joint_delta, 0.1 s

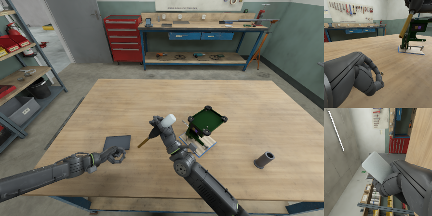R joints 6 18 -42 110 44 16 98, 458 30 298, 16 73 67, 98 -5 -18, 0, tips 14 43 99, 17 45 104, 4 35 100, -10 40 103, -24 56 92. L joints 33 69 -79 106 5 10 95, 411 185 68, -5 -69 -72, -95 27 -19, 0, tips 15 -35 90, 16 -46 91, 5 -37 54, -9 -36 48, -18 -35 44. Torso joints 755. Base. Camera 135 2 670, 72 0 -69, 0 -100 0

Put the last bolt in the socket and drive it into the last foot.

R499499502502500496498500t508526481i499472483m500500499r500499500l500500500 L589503403500514496605500t500497499i501503499m500500500r500500500l501501500 B500500500
